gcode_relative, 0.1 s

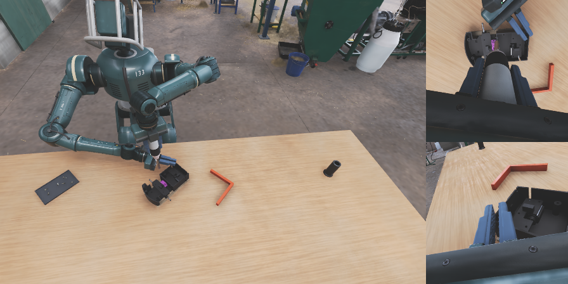R 440 180 70, 24 95 -21, 97 -25 -1, 7. L 493 122 255, 0 -1 -100, -37 93 -1, 37. Base. Camera 1007 230 863, -64 15 -75, 16 99 6

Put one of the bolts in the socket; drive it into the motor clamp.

T1 G91 G1 X0.0 Y-0.6 Z-1.1 A0.0 B0.0 C0.0 S8.6
T2 G91 G1 X-3.9 Y9.3 Z-0.8 A-0.1 B-0.1 C-4.4 S0.0
